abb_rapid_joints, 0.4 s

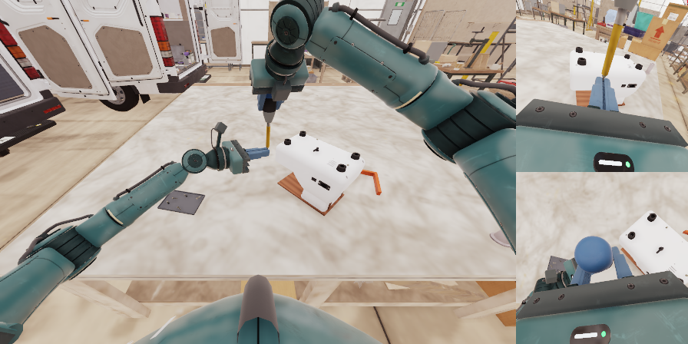R joints 98 18 -68 88 65 -93 52, 571 -28 365, 59 13 -79, 21 -98 0, 36. L joints 49 30 -52 94 95 -28 141, 564 -20 222, 42 -90 -13, -91 -42 0, 2. Torso joints 341. Base. Head 0 40. Camera 115 0 519, 77 0 -64, 0 -100 0
T_ROB_R: MoveAbsJ [98.0,18.4,-68.4,87.8,65.3,-92.9,52.4], vmax, fine, tool0;
T_ROB_R: g_MoveTo 35.8;
T_ROB_L: MoveAbsJ [49.1,30.4,-51.8,94.4,95.2,-27.7,141.3], vmax, fine, tool0;
T_ROB_L: g_MoveTo 1.8;
Set_torso [341.0];
Set_base [0.0,0.0,0.0];
Set_head [0.1,40.0];

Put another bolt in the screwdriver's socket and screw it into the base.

T_ROB_R: MoveAbsJ [98.0,18.4,-68.4,87.9,65.3,-93.0,52.5], vmax, fine, tool0;
T_ROB_R: g_MoveTo 26.2;
T_ROB_L: MoveAbsJ [49.4,30.4,-51.8,94.5,94.9,-27.8,141.9], vmax, fine, tool0;
T_ROB_L: g_MoveTo 0.2;
Set_base [0.0,-0.2,0.0];
